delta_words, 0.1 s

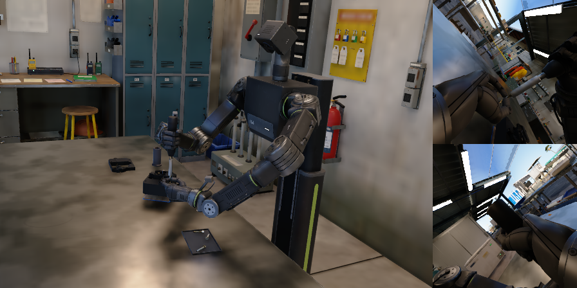R -85 380 1346, 79 -6 -61, -61 -15 -77, 0, tips 31 54 86, 16 29 61, 5 27 61, -7 23 58, -18 23 58. L -129 543 1384, -42 -18 89, 91 -4 42, 0, tips 15 -32 90, 16 -47 92, 5 -38 52, -8 -36 47, -19 -35 42. Base. Camera 699, 2 28 96, 100 -6 0

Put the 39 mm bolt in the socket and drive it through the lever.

R right 0 tipaway 0t497509494i502509481m500511486r498513483l498511479 L right 0 open 7t500508501i499493500m500500504r500501503l501501503 B500500500
